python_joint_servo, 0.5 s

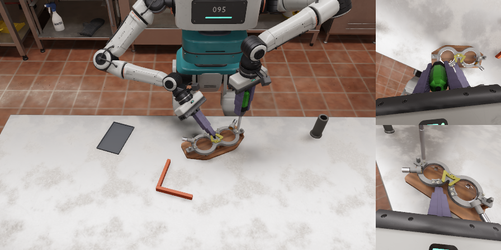R joints 32 46 -67 123 -152 44 25, 428 -23 25, 48 60 -64, 78 -63 0, 0. L joints 118 21 -116 99 -65 73 101, 440 76 175, 0 0 -100, 56 -83 0, 33. Torso joints 324. Base. Camera 1245 -138 984, -67 2 -74, 2 100 0
right.servo_j([0.558, 0.794, -1.169, 2.138, -2.657, 0.773, 0.436])
right.gripper.move(0.000)
left.servo_j([2.052, 0.372, -2.030, 1.725, -1.142, 1.265, 1.770])
left.gripper.move(0.033)
torso.move(0.324)
base.move(0.000, 0.000, 0.000)

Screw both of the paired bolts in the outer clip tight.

right.servo_j([0.559, 0.787, -1.181, 2.117, -2.647, 0.789, 0.431])
left.servo_j([2.042, 0.366, -2.033, 1.720, -1.149, 1.258, 1.772])
left.gripper.move(0.010)
